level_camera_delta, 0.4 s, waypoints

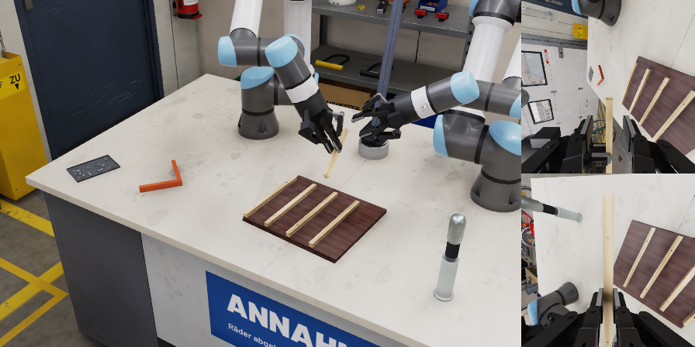R 170 760 1331, 47 87 -14, -83 50 26, 12. L 259 747 1410, -83 50 26, 48 87 -15, 42. Camera 1026, -1 54 84, 100 2 0

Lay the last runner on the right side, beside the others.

R551614467519528537489 L597402565483501449500
